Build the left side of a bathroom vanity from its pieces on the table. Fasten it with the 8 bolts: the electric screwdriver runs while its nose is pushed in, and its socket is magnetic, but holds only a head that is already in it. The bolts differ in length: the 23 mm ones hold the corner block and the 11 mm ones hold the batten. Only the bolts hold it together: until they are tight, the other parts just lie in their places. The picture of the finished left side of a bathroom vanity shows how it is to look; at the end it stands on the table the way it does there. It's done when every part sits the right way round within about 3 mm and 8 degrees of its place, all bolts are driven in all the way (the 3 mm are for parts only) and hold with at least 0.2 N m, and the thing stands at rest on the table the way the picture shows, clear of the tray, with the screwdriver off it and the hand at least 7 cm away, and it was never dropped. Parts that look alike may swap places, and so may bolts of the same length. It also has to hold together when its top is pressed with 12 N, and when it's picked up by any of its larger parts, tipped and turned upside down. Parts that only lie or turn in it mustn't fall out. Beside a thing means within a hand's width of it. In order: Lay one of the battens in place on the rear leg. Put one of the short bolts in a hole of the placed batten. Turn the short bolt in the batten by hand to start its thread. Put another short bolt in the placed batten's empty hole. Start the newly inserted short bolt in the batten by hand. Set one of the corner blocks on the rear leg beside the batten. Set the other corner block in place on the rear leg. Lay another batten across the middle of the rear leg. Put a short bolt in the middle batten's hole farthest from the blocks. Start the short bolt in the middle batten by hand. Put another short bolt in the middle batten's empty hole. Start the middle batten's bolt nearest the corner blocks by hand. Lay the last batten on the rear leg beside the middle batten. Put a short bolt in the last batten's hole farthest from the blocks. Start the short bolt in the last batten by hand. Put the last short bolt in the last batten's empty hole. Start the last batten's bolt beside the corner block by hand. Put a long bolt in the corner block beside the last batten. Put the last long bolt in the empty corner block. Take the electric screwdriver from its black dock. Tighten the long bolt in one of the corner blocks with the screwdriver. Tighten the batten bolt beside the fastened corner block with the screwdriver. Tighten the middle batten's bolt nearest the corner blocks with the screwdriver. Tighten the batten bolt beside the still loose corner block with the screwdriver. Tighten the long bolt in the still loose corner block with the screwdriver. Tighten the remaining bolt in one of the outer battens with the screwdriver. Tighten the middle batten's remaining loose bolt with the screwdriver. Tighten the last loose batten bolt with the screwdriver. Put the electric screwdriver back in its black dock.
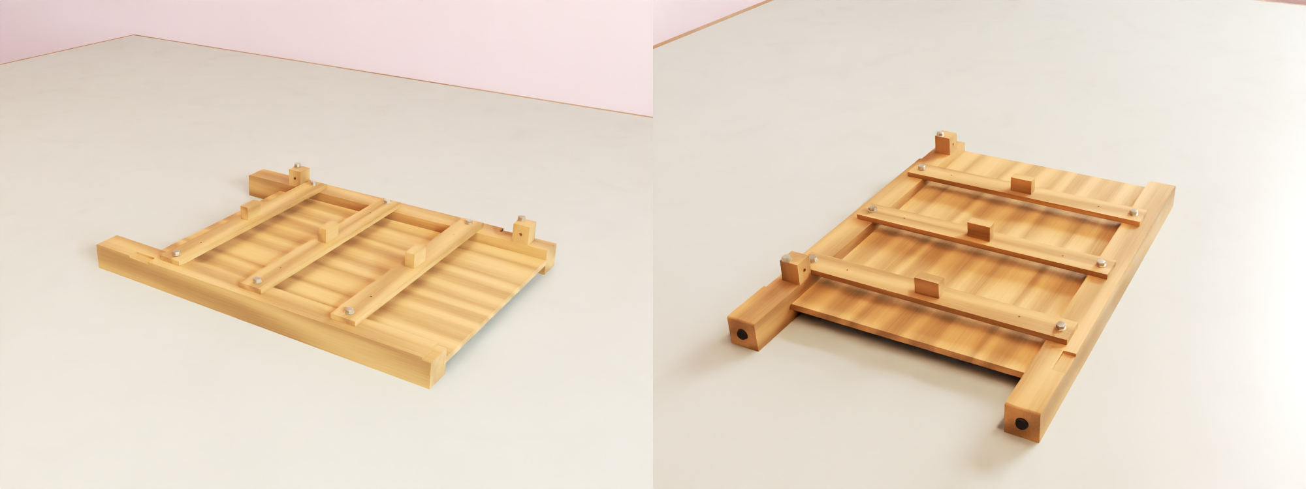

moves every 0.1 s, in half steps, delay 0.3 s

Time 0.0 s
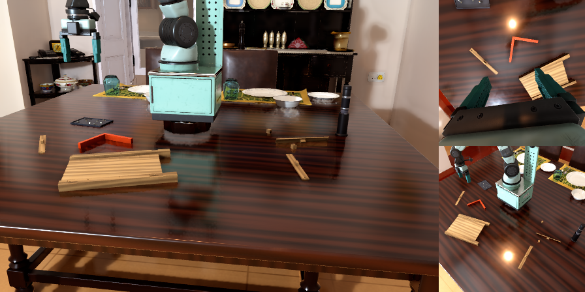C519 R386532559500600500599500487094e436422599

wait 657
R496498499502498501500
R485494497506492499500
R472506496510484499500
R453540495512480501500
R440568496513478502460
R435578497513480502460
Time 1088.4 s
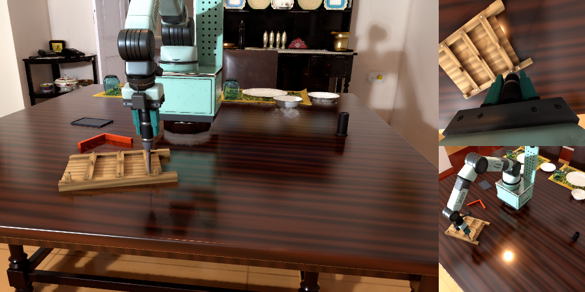C519 R452569484503598519599499489034e454463538

R502510501
hold
hold
hold
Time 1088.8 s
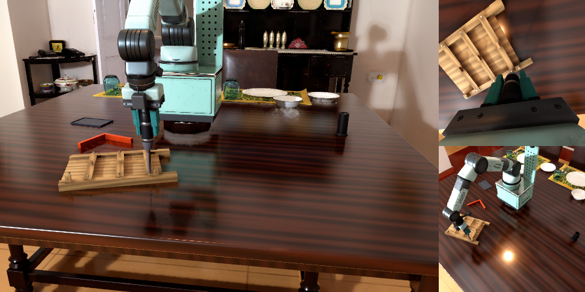C519 R452570484503598518599499489034e454463538

hold
R502510504502502497468
R502508504
hold
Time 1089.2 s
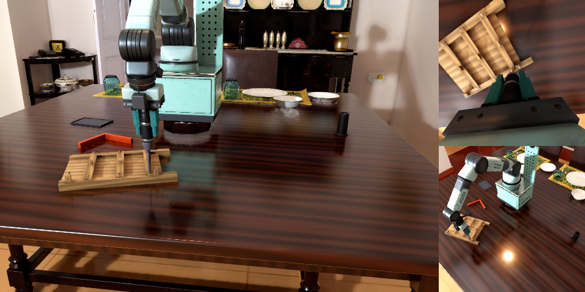C519 R452570483502599517599500490032e454463538

hold
R504510505
hold
hold
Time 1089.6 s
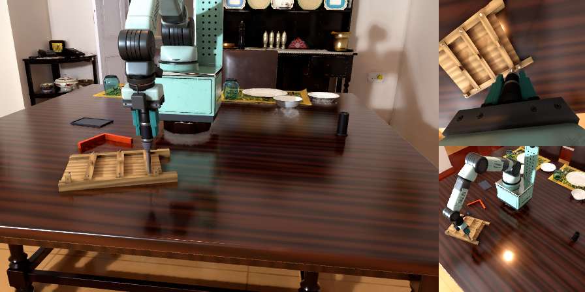C519 R452570483503598517599499489032e454463538

hold
hold
hold
hold
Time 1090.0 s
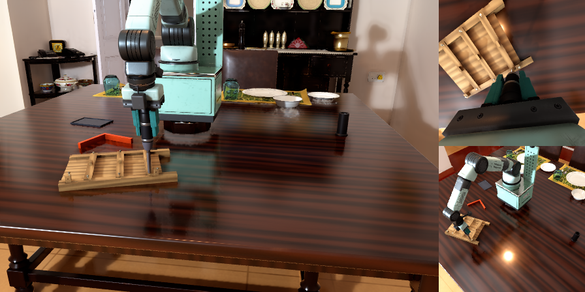C519 R452570483502599517599500489032e454463538

hold
hold
hold
hold
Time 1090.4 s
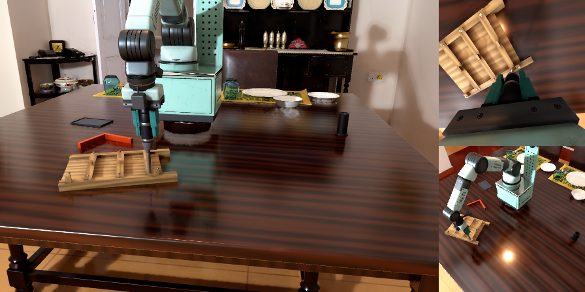C519 R452570483502599517599500489032e454463538

hold
hold
hold
hold
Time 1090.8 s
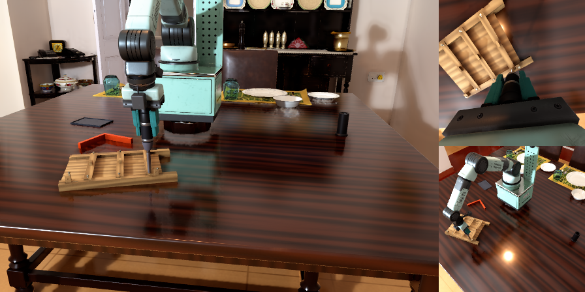C519 R452570483502599517599500489032e454463538

hold
hold
hold
hold
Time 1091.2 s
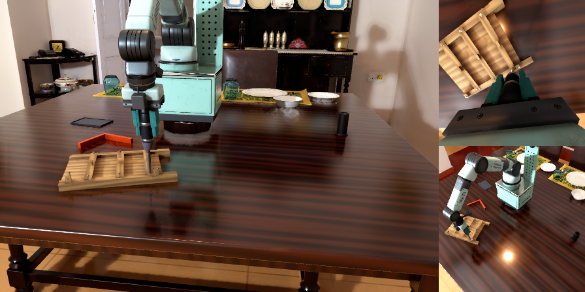C519 R452570483502599517599500489032e454463538

hold
hold
hold
hold
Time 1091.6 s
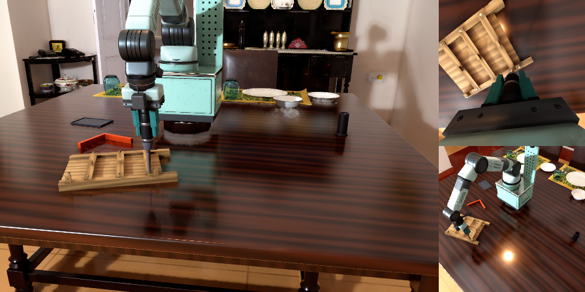C519 R452570483502599517599500489032e454463538

hold
hold
hold
hold
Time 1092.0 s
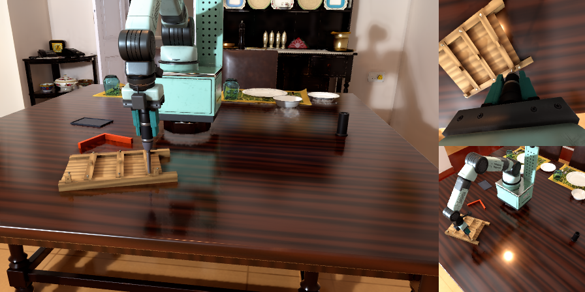C519 R452570483502599517599500489032e454463538

hold
hold
hold
hold
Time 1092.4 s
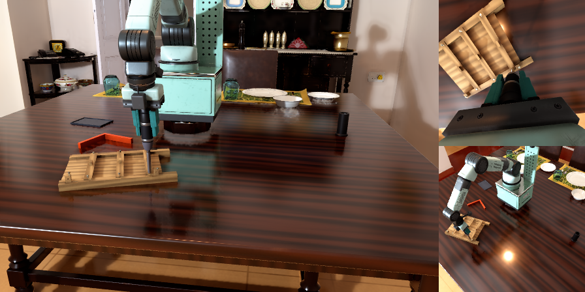C519 R452570483502599517599500489032e454463538

hold
hold
hold
hold
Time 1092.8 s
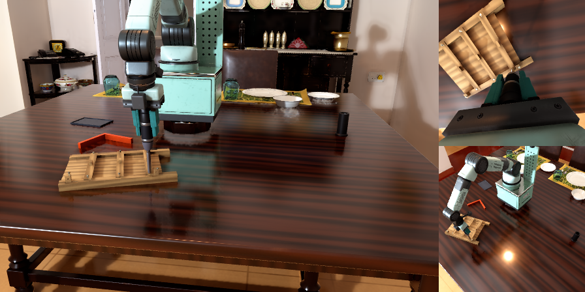C519 R452570483502599517599500489032e454463538

hold
hold
hold
hold
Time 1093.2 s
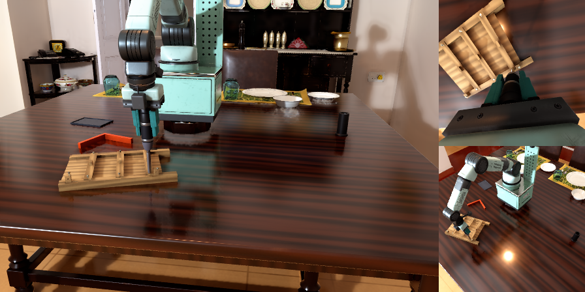C519 R452570483502599517599500489032e454463538

hold
hold
hold
hold
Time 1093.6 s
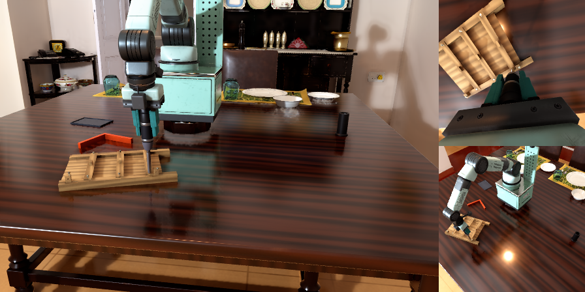C519 R452570483502599517599500489032e454463538

hold
hold
hold
hold
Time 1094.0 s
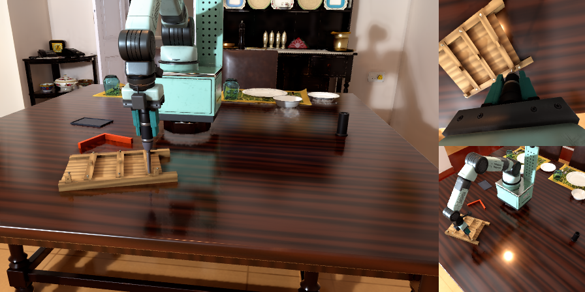C519 R452570483502599517599500489032e454463538

hold
hold
hold
hold
